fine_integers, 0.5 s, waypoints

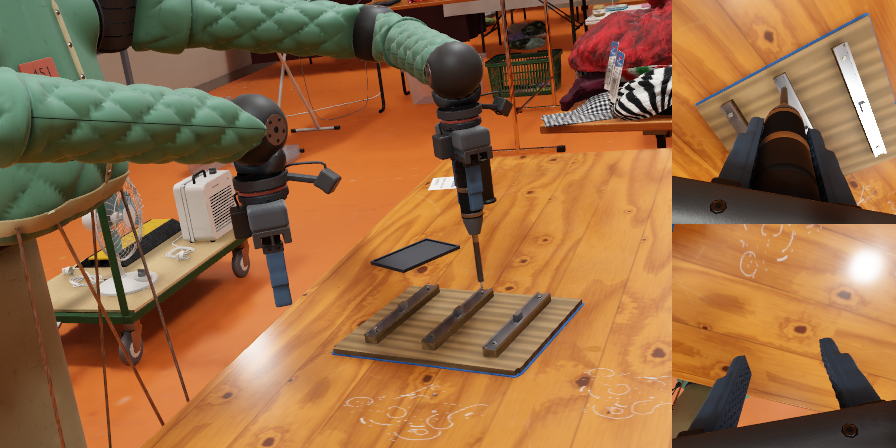R 600 -212 202, 0 0 -100, 50 -87 0, 60. L 737 203 183, 0 1 -100, 64 -77 -1, 35. Camera 1190 -1274 635, -41 87 -29, 91 38 -15
59964,-21226,20157,30299,8125,15,5984,73669,20282,18348,-29492,-10610,-63,3499

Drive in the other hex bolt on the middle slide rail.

59951,-21229,20168,30310,8139,19,5984,73682,20274,18484,-29456,-10608,12,2517
